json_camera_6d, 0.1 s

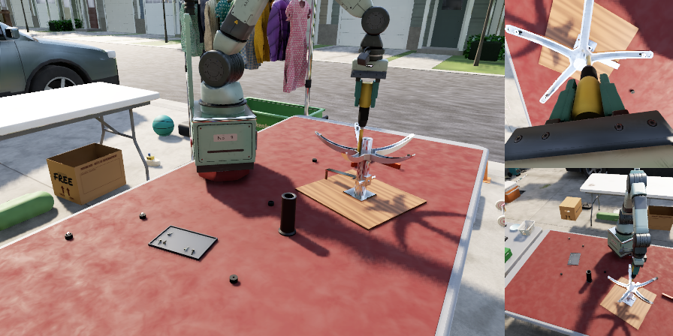R 332 -194 1067, 0 92 39, -94 -13 30, 34. Camera 548, 1 -92 -40
{"arm": {"position": [0.332, -0.194, 1.067], "rotation": [-0.327, 0.368, -0.870, -0.945, -0.131, 0.300], "gripper": 0.034}}

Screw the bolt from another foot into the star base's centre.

{"arm": {"position": [0.332, -0.193, 1.067], "rotation": [-0.329, 0.366, -0.870, -0.944, -0.128, 0.303], "gripper": 0.000}}
